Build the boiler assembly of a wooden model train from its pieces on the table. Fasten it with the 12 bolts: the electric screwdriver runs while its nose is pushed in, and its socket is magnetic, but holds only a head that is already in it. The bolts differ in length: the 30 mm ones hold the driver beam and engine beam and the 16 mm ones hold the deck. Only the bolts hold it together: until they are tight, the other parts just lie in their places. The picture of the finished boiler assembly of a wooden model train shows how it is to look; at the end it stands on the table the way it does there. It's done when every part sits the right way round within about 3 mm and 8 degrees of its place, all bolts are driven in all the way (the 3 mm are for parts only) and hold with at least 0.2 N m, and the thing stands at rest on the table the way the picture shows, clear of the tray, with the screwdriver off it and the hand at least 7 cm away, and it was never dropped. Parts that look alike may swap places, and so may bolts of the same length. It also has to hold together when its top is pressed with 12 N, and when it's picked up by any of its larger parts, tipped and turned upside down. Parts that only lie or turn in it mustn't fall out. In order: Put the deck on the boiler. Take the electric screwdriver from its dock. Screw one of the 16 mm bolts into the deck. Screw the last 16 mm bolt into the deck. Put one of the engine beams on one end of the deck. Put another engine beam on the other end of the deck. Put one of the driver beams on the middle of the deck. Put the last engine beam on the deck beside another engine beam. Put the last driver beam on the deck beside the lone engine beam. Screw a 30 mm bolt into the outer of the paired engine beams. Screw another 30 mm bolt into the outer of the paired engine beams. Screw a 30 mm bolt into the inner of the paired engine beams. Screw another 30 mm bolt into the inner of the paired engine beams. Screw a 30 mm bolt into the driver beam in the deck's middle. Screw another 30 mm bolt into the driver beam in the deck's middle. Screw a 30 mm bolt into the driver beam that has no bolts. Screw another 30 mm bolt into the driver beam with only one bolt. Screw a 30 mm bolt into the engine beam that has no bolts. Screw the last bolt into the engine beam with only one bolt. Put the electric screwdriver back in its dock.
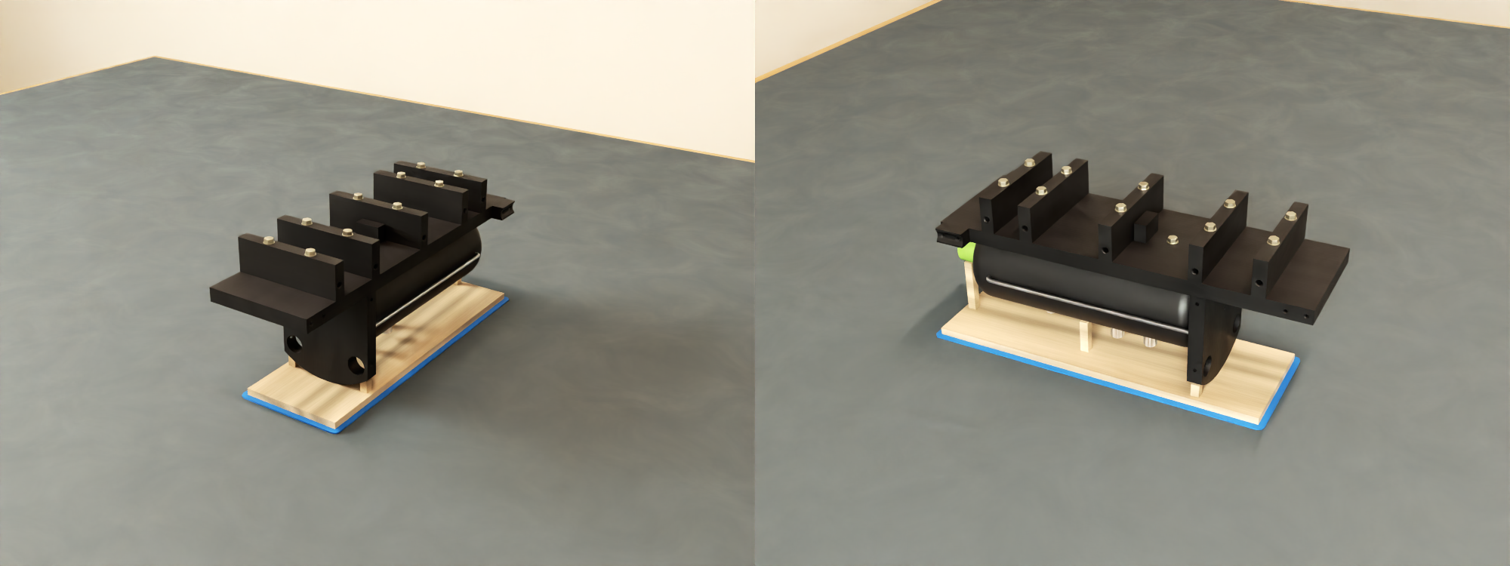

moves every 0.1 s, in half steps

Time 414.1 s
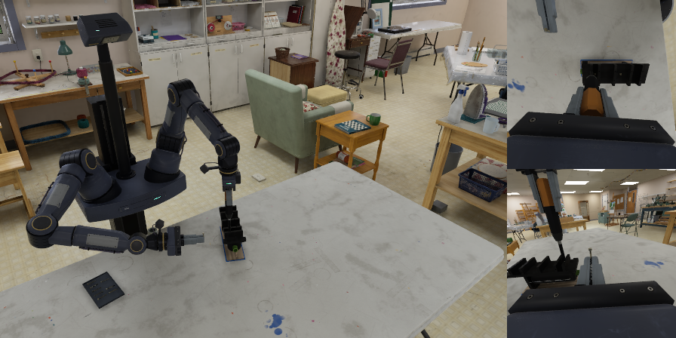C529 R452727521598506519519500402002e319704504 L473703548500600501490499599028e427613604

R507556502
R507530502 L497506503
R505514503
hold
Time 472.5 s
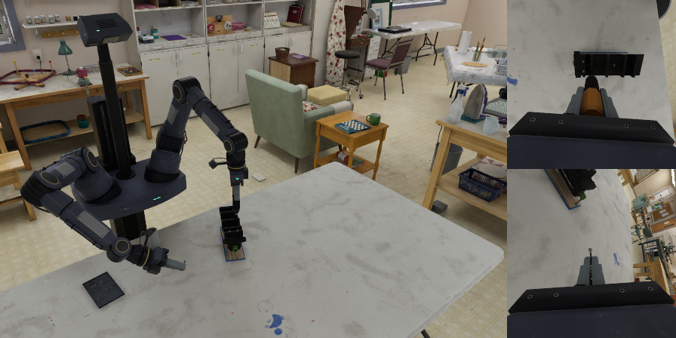C529 R437738499586548517550423460002e327660505 L480702556500600501490499599028e431612609

R543484548560528485500
R538486547560524485500
R536488548560522485500
R533492549561520487500
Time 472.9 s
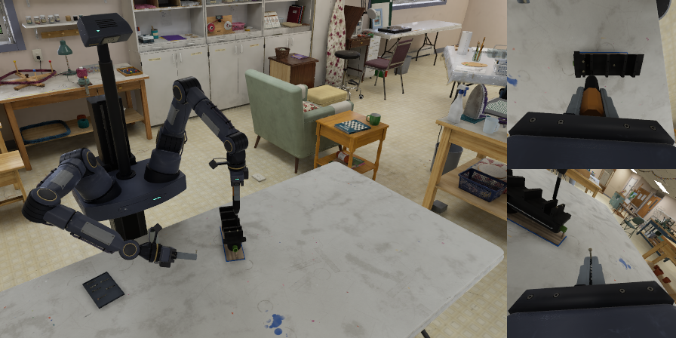C529 R446735509594530519532448421002e325674502 L480703556499600501490499599028e431612609

R528496548561516487500 L499506502e495502491
R525498545561514487500
R521500538559512487500
R516502529549508488500
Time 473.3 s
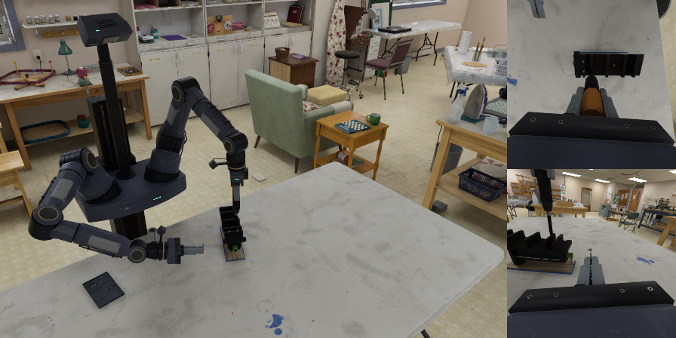C529 R451735518597512519521487403002e324692502 L480703556500600501490499599028e430612608

R512502521537504492500
R508500514524502495500
R507498509510502497500 L499506502
hold
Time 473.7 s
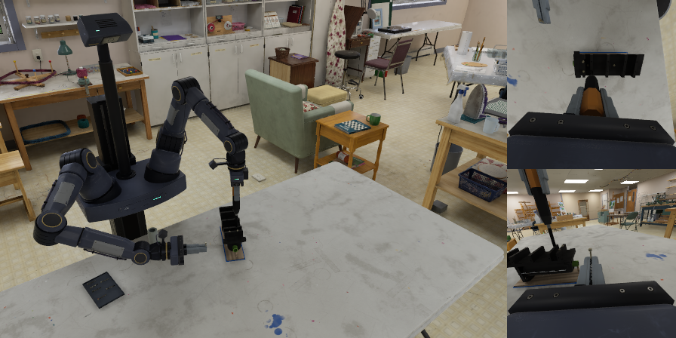C529 R453736520598506518518500402002e325699503 L480703556500600501490499599028e430612608

R501498504500500500500
hold
hold
hold
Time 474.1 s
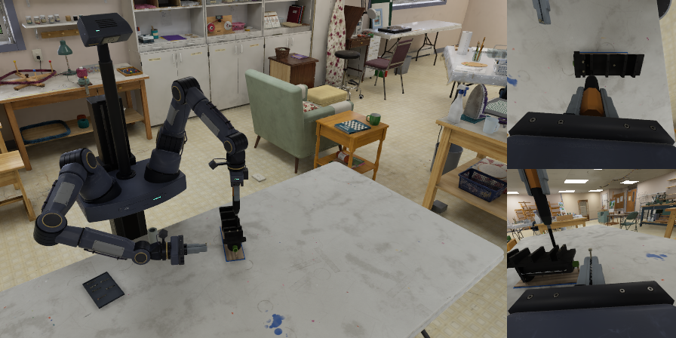C529 R453735521598506518518501402002e325699503 L480703556500600501490499599028e430612608

hold
hold
L498506501
hold
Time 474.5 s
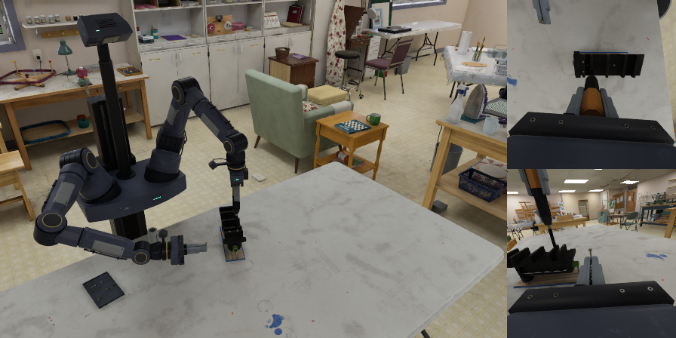C529 R453735521598506519519500402002e325699503 L480703556500600501490499599028e430612608

R500500500
hold
hold
hold
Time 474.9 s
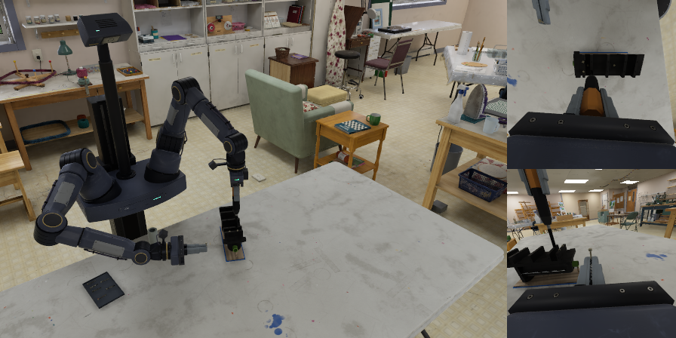C529 R453736521598506519519500402002e325699503 L480703556500600501490499599028e430612608

R499498502
hold
hold
hold
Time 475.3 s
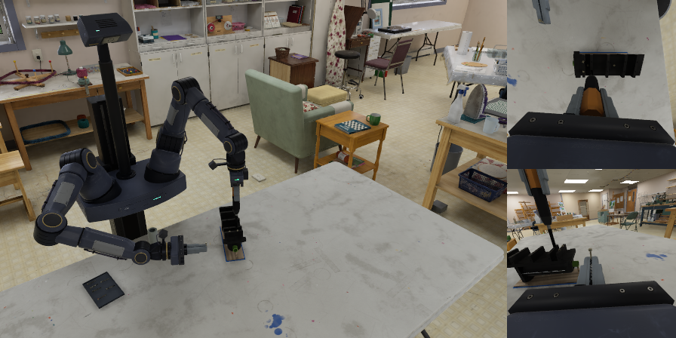C529 R453736521598506519519500402002e325699503 L480703556500600501490499599028e430612608

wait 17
L499502502
L501498502
L498488501500504500500
L495476495500512500500
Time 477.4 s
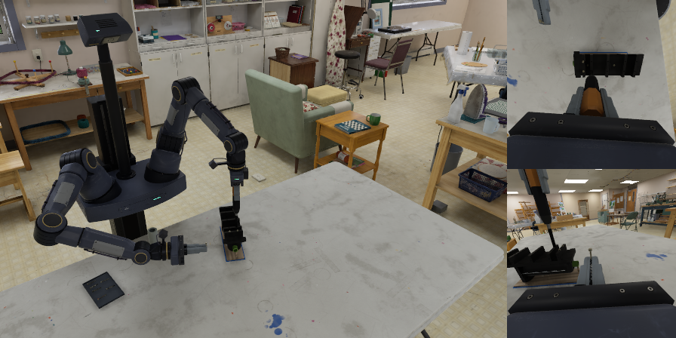C529 R453736521598506519519500402002e325699503 L480703556500600501491499600028e430612608

L488460489498524501500
L479450477498536501500
L471454465500546500500
L462460453500556500500
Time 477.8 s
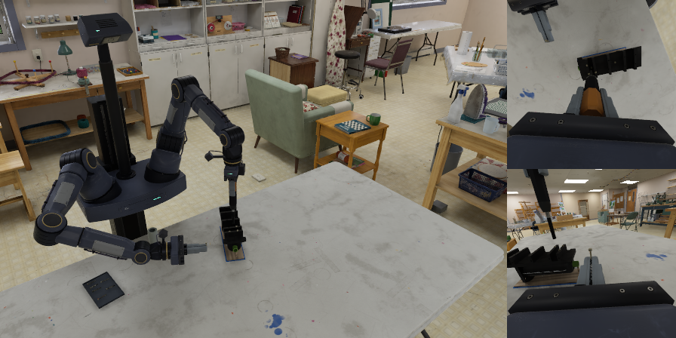C529 R453735521598506518518500402002e325699503 L476694551500600501517499599028e429611609

L456466448500560500500
L456468446500560500500
L457472446500558500500
L456476446498556501500
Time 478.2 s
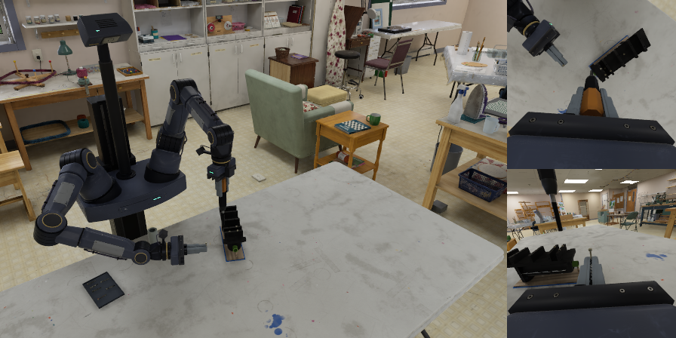C529 R453736521598506518518500402002e325699503 L467687539500600501559499581028e428613605

L454482447498558501500
L458488447500558500500
L461496449500558500500
L467506455500554500500
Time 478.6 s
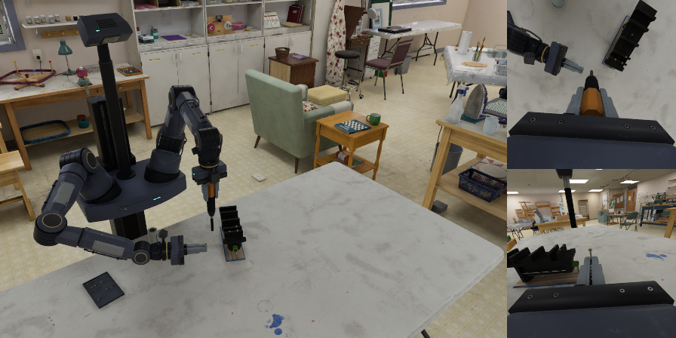C529 R453736521598506518518500402002e325699503 L458685526500600501588500547028e427617598

L471512465498548501500
L481516478498536501500
L490518488500524500500
L495514495500512500500
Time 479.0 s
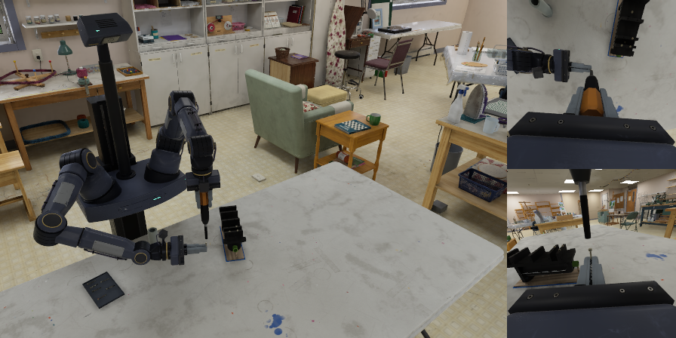C529 R453736521598506519519500402002e325699503 L453689520500600501598500520028e428621594

L498508501
hold
L499500504
hold
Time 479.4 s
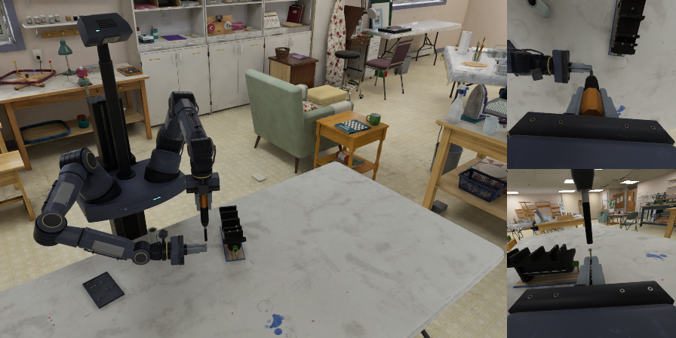C529 R453736521598506519519500402002e325699503 L453691520500600501598500519028e428621594

hold
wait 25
L501498502
L501504502
L499508502
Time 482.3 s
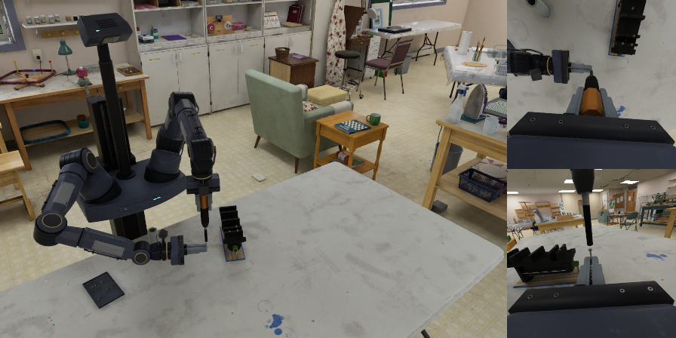C529 R453736521598506519519500402002e325699503 L453691520500600501598500519028e428621593

L499506502
L499502502
L499502502
L499500502500494500500
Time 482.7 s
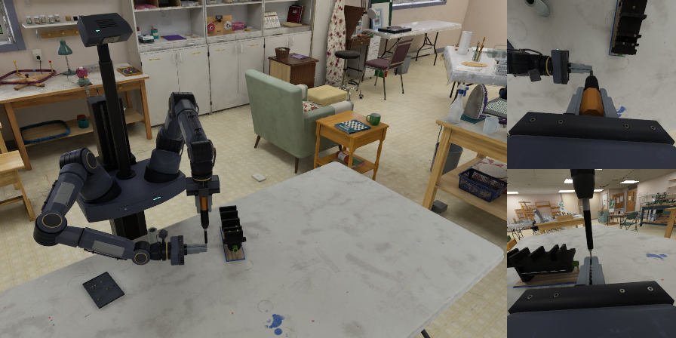C529 R453736521598506518519500402002e325699503 L453693520500600501598500519028e428621593

L499498502500472500500
L499498502498448501500
L499498504498426501500
L499498504500410500500
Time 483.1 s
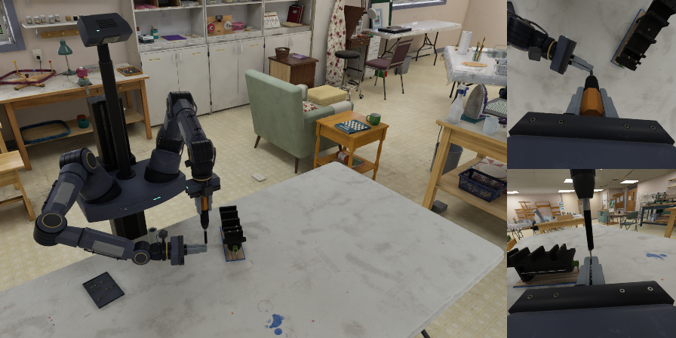C529 R453736521598506519519500402002e325699503 L453693520500600500580500561028e426621593

R501496502 L499500504500404500500
L499500502500402500500
L499500504500398500500e475504484
L499500504500398500500
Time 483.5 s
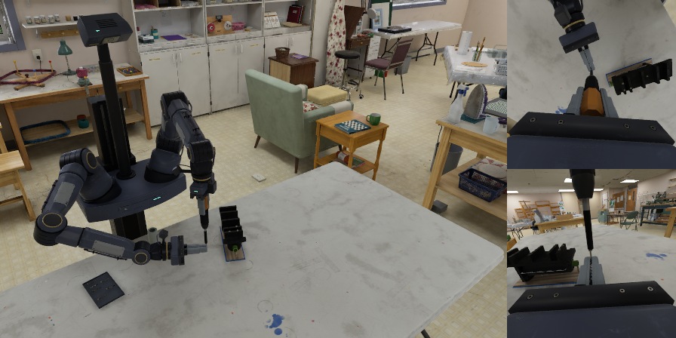C529 R453736520598507519519500402002e325699503 L453693520500600500526500596028e421620591

L499500504500398500500
L499500502500400500500
L499500502500400500500
L499500502500402500500
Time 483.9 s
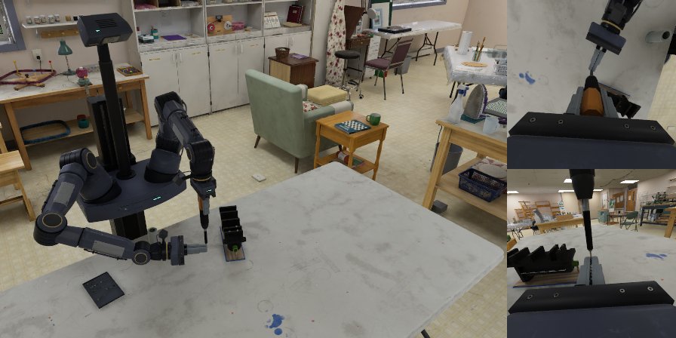C529 R453736520598506519519501402002e325699503 L453693520500600501443500582028e416621589

L499502502500402500500
L499500502500402500500
L498500501499412498500
L499500502499424498500
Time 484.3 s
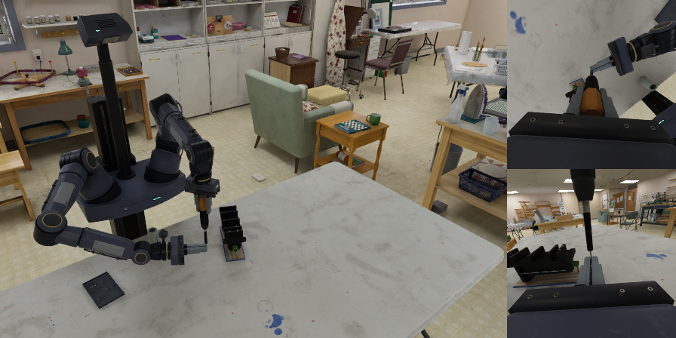C529 R453736520598506519519501402002e325699503 L453694520500600501403500526028e412623586

L499498502499450498500
L499498502498472501500
L501496502
L501496502500498500500
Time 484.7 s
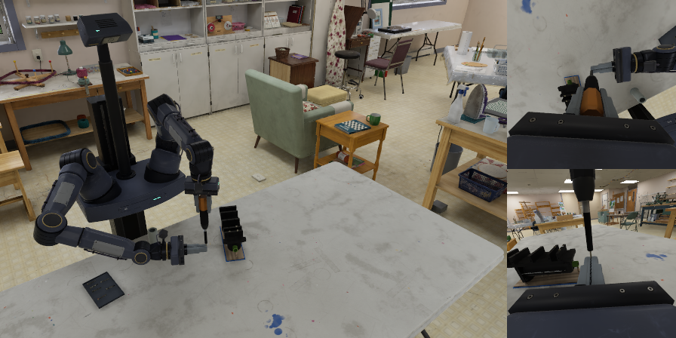C529 R453735520598506519519501402001e325699503 L453693520500600501400500507028e410623586

L501496502
L499496502
hold
hold
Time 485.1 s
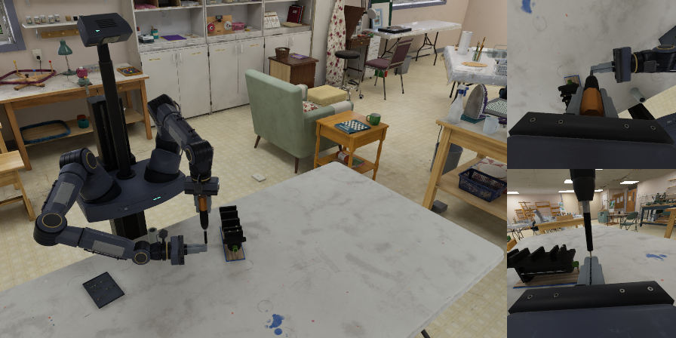C529 R453735520598506518518501402001e325699503 L453693520500600501400500507028e410623586

hold
hold
hold
hold
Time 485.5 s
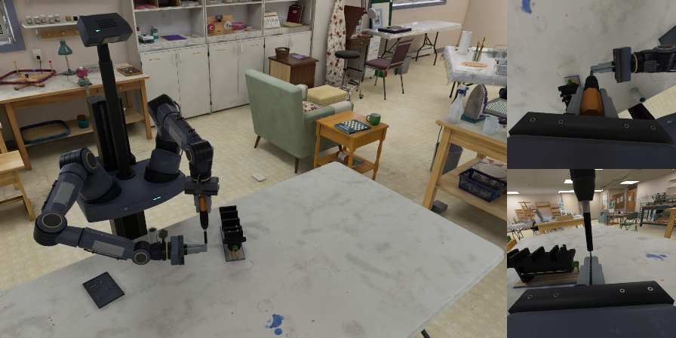C529 R453735520598506518519501402001e325699503 L453693520500600501400500508028e410623586

hold
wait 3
L501494504
hold
hold
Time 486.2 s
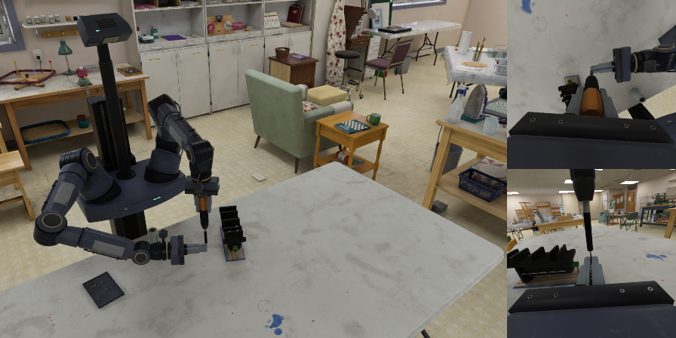C529 R453735520598506519519500402002e325699503 L453693520500600501400500508028e411623586

R499500502500500500500
L499494502
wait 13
R499502502501500502514
R499502502501500502507 L501498502
L501500504
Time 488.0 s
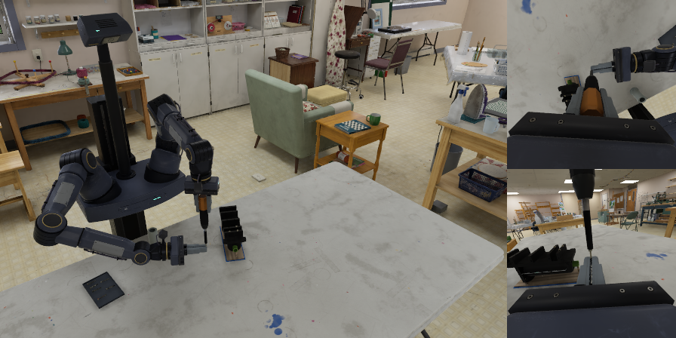C529 R453736521598506519519501402008e325699503 L453693520500600501400500508028e410623586

hold
hold
hold
hold
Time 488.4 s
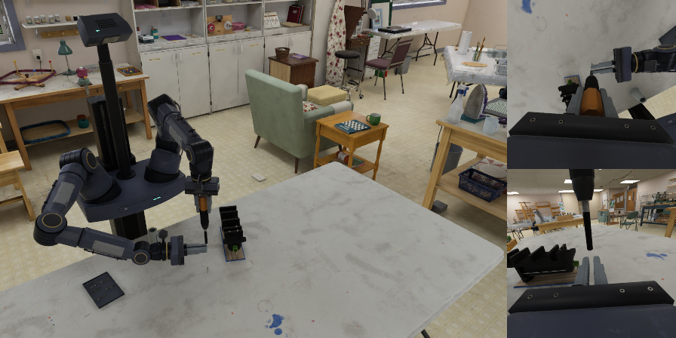C529 R453736521598506519519501402007e325699503 L453693520500600501400500508028e410623586

hold
hold
hold
hold
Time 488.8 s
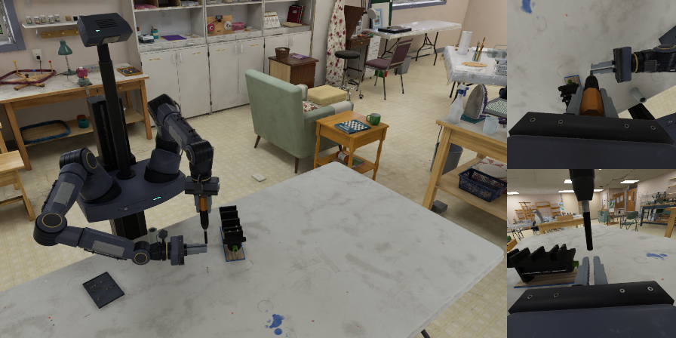C529 R453736521598506519519501402007e325699503 L453693520500600501400500508028e410623586

hold
hold
hold
hold
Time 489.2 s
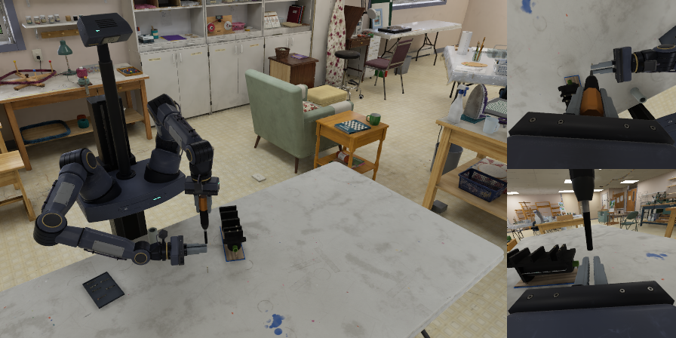C529 R453736520598506519519501402007e325699503 L453693520500600501400500508028e410623586

hold
hold
hold
hold
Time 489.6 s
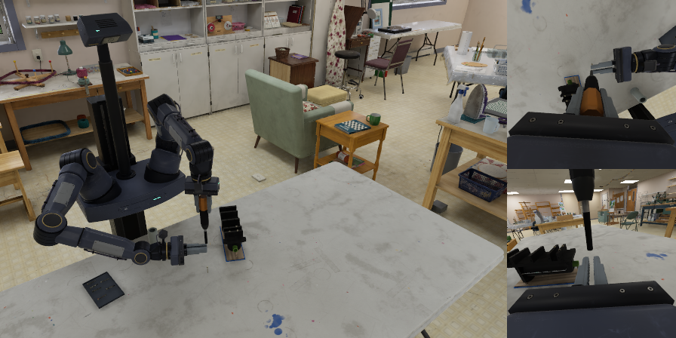C529 R453736521598506519519501402007e325699503 L453693520500600501400500508028e410623586

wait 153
R499498502500500500505
R496500501
R490504501
R484510501498500501500
